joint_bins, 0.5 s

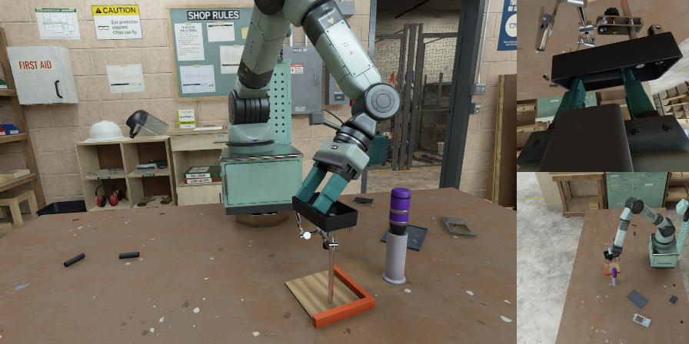R joints -12 41 25 113 -64 65 -25, 422 65 206, 19 -61 -77, 96 28 2, 55. Camera 917 -73 391, -97 7 -24, 8 100 -4

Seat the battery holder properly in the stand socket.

129 128 129 129 129 127 126 121
